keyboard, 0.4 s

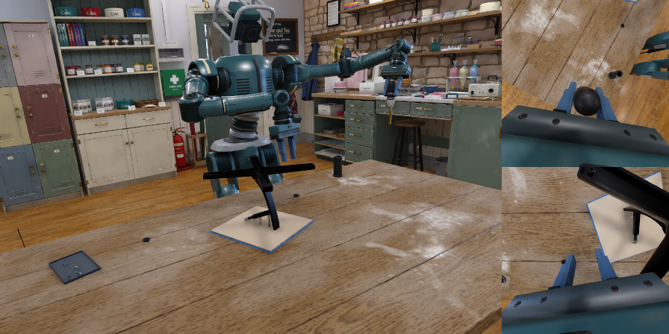R 116 312 1201, 11 99 -12, -73 0 -68, 38. L 592 141 1519, -30 90 -32, -73 0 68, 34. Base. Camera 515, -2 27 96, 100 6 0

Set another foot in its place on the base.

R> d17 f57 w58 i2 j3 L> x34
